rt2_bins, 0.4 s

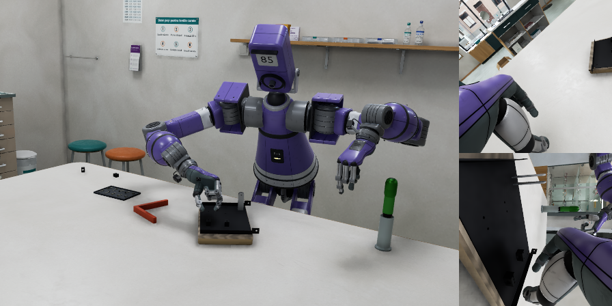R 582 -74 842, 71 35 -61, -40 91 6, 15, tips 15 26 124, 16 67 126, 6 43 74, -10 41 66. L 540 320 952, 0 0 -100, -91 42 0, 21, tips 15 -21 125, 16 -72 126, 6 -43 74, -10 -40 66. Base. Camera 1805 409 1324, -92 -32 -23, -34 94 4

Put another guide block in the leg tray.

0 128 127 168 128 128 128 216 128 128 128 128 128 128 128 128 128 128 128 128 128 128 128 128 128 128 197 128 128 128 128 128 128 128 128 128 128 128 128 128 128 128
